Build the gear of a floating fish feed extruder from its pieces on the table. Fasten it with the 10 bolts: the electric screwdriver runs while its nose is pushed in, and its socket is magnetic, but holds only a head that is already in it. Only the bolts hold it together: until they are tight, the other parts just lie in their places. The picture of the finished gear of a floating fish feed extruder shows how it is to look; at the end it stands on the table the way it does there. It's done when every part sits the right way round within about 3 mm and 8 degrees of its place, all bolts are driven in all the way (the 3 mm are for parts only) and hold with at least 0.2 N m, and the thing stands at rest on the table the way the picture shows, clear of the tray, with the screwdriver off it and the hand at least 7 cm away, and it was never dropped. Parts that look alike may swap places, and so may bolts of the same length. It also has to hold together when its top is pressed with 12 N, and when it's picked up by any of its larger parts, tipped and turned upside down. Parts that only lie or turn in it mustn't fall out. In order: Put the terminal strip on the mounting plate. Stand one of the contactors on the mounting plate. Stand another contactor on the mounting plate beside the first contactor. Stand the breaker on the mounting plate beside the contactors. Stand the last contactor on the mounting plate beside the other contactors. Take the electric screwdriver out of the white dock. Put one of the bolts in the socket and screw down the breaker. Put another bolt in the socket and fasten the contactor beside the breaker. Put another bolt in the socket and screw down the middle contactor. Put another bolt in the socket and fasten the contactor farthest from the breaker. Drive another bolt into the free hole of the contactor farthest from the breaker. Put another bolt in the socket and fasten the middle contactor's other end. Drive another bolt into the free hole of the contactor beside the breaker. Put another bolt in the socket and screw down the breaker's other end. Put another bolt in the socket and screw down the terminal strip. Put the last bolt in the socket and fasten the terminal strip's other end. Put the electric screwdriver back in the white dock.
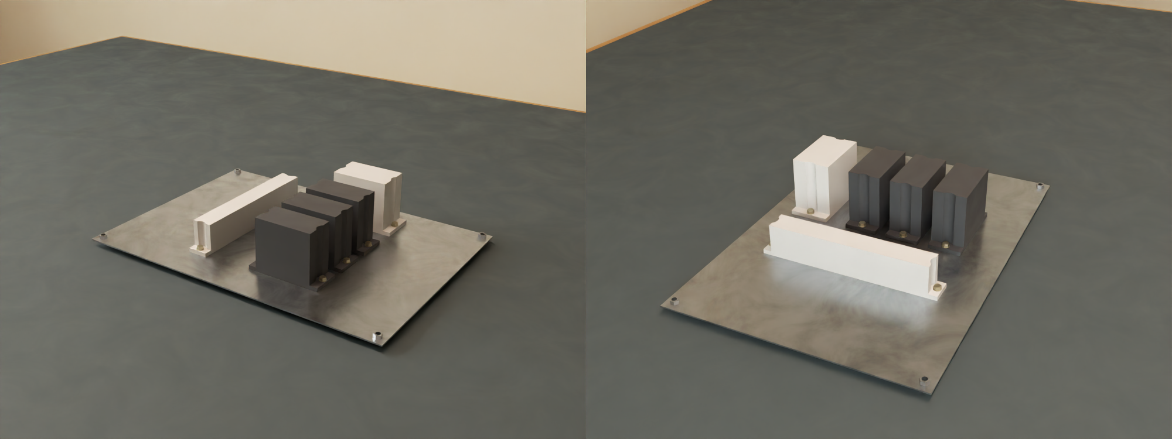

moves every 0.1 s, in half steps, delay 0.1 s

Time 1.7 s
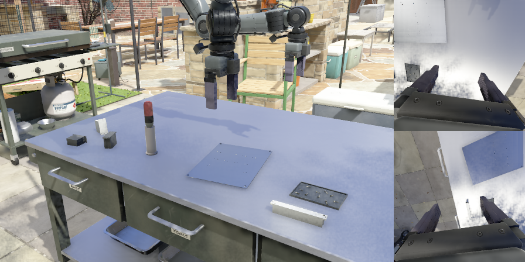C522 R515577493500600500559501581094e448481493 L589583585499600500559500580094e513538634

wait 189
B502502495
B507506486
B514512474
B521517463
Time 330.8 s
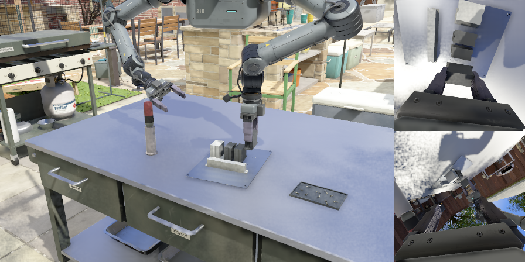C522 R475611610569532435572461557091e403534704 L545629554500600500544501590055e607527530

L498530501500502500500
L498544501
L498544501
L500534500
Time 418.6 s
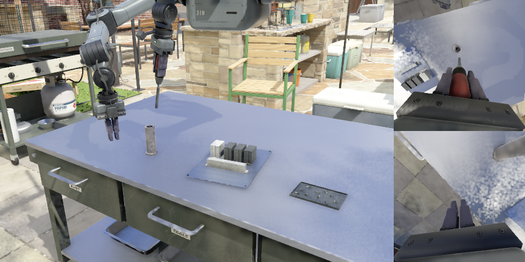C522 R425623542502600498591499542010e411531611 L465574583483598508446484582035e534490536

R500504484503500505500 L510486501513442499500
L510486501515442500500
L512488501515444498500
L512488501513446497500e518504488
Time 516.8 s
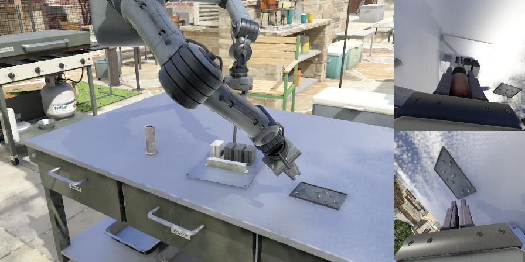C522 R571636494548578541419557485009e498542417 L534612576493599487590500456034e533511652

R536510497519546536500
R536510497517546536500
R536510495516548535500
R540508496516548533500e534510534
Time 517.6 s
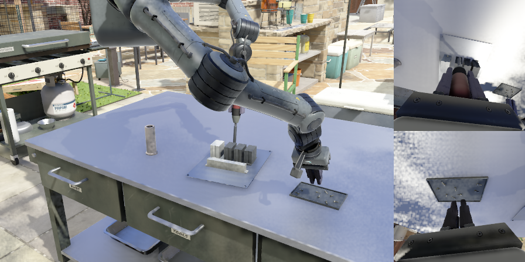C522 R588641493531589533419507558009e511548432 L534612576493599487590500456034e533511651

R510530501503516511500
R504522501
R500510500
hold
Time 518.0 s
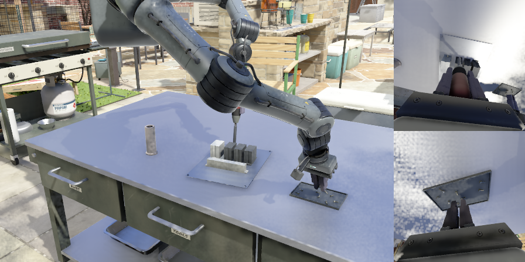C522 R590646493528591532425500567009e513550436 L534612576493599487590501456034e533511651

R501500498
hold
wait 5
R500500500500502500500
hold
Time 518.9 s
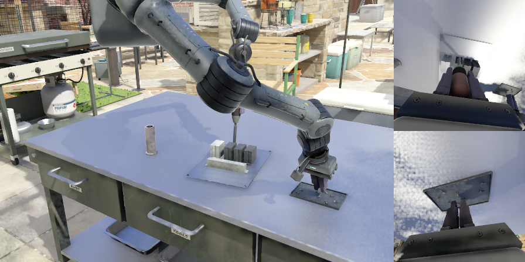C522 R590646493528591532426500567009e513550436 L534612576493599487590500456034e533511652

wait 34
L500498500
L499502498
L498504493
L496506493
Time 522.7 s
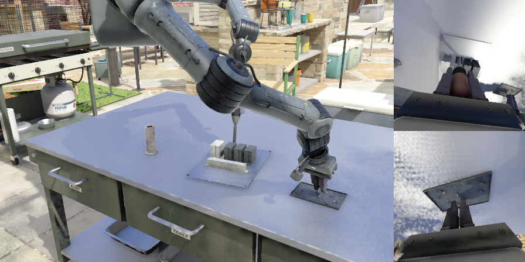C522 R590646493528591531426500567009e513550436 L533613576493599487590501456034e534512651

L495504495
L499504498
L501504498
L502504499
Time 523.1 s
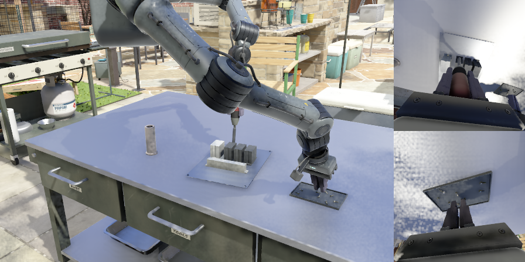C522 R590646493528591531426500567009e513550436 L533614575493599487590501456034e534513650

hold
L501500502
L501500504
L503500505
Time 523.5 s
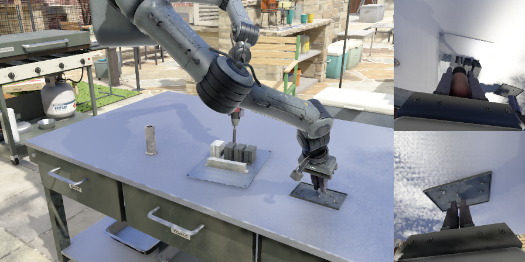C522 R590646493528591531426500567009e513550436 L533615575493599487590500456034e534513650

L503500503502500499500
L499498496507500498500
L497496489510500494500
L493498486512500493500
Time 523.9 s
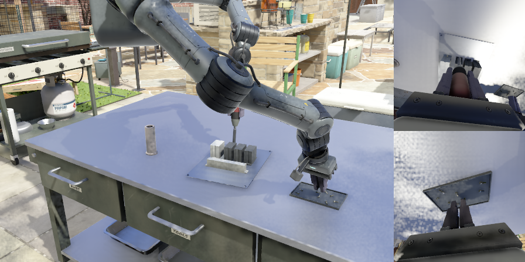C522 R590646493528591531426500567009e513550436 L533614574495599491590500456034e536513647

L493500486510500494500
L496500491505500497500
L501498498502500499500
L500498500
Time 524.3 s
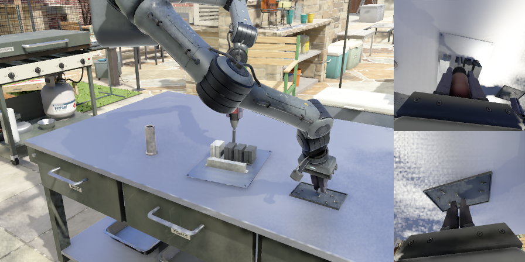C522 R590646493528591531426500567009e513550436 L532615572497600496590500456034e539513641

hold
hold
hold
hold
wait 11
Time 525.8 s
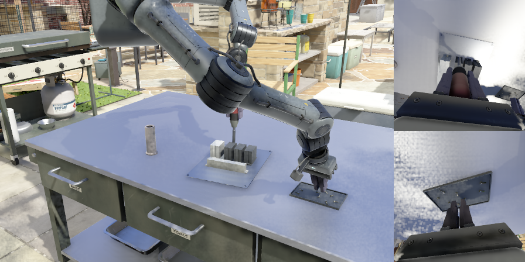C522 R590646493528591531426500567009e513550436 L531615572498600496590500456034e539514641

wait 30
R500504500
R500512500 L500502500
R502518501500498500500 L501506498
R502516501 L501508498502500499500
R502512501 L501506498
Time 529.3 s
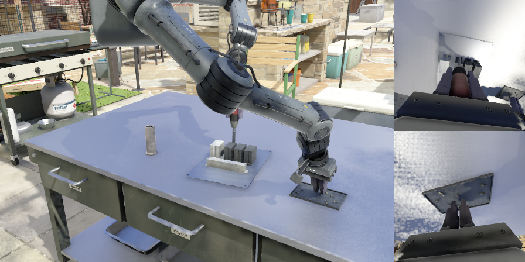C522 R590649493528591532425500566009e513551438 L531616572498600496590500456034e539514640

R501510498 L502508501
R498508499500500500503 L502510501
R498504499500500500503
R500500500500500500503
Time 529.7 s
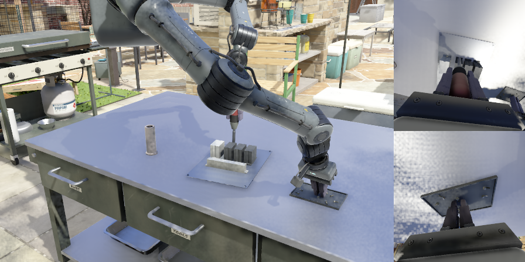C522 R590651493528591532425500566009e513552439 L531617571497600497590501456034e539515640

R501500498500500500497
hold
hold
R500498500
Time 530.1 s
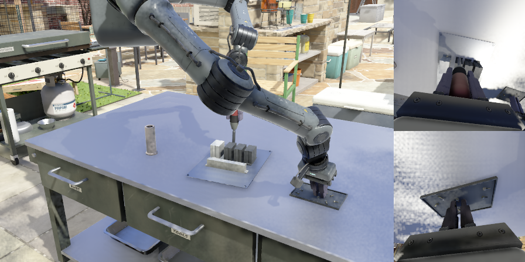C522 R590651493528591532425500566004e513552439 L531617571497600497590501456034e539515640

hold
L501504502
hold
L499504502
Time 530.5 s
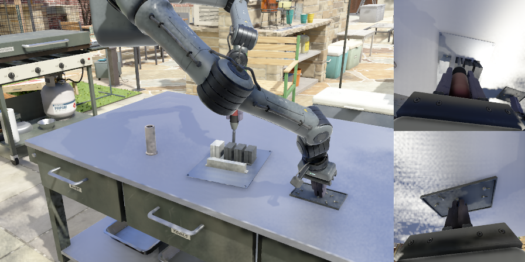C522 R590651493528591532425500566004e513552438 L531617571497600496590501456034e539515640

L501504502
R500500500498500501500
R499502498495500505500
R499502498492500508500 L501504502
